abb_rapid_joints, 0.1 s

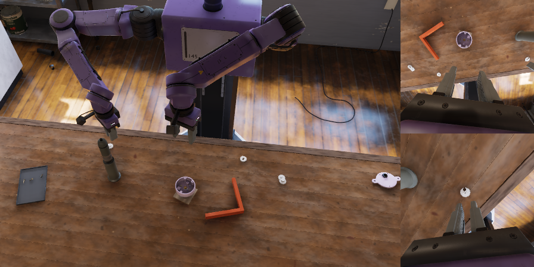R joints 82 89 81 130 -74 -92 -68, 366 -341 817, 1 0 -100, -68 -74 0, 17. L joints 135 0 53 78 -10 -88 -120, 493 -33 1026, -1 0 -100, -35 -94 0, 46. Torso joints 698. Base. Camera 1179 113 1923, -61 -9 -79, -14 99 0
T_ROB_R: MoveAbsJ [82.1,88.9,81.1,129.6,-73.6,-92.0,-68.3], vmax, fine, tool0;
T_ROB_R: g_MoveTo 17.1;
T_ROB_L: MoveAbsJ [134.6,0.2,53.0,78.5,-10.4,-88.0,-120.4], vmax, fine, tool0;
T_ROB_L: g_MoveTo 45.9;
Set_torso [698.4];
Set_base [0.0,0.0,0.0];

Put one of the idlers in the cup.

T_ROB_R: MoveAbsJ [82.0,88.1,80.5,128.7,-74.3,-91.2,-59.8], vmax, fine, tool0;
